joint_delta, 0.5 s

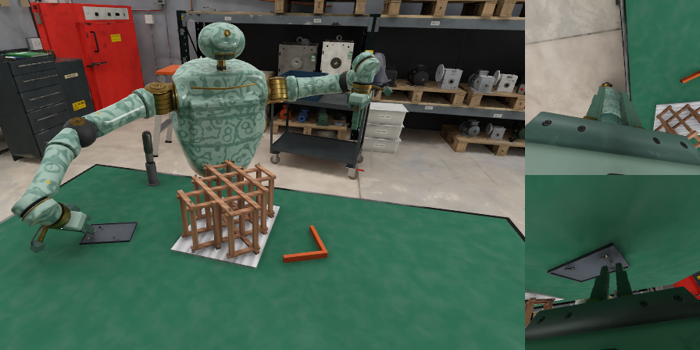R joints 90 60 -99 48 -120 135 146, 425 -526 36, -53 31 -79, -50 -86 0, 13. L joints 122 76 -86 106 157 -143 123, 441 419 274, 0 0 -100, 56 -83 0, 26. Torso joints 225. Base. Camera 1312 -309 628, -82 33 -47, 37 93 2

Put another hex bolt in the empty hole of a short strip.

R512535474589538452557500 L509499498499510491508500 T497
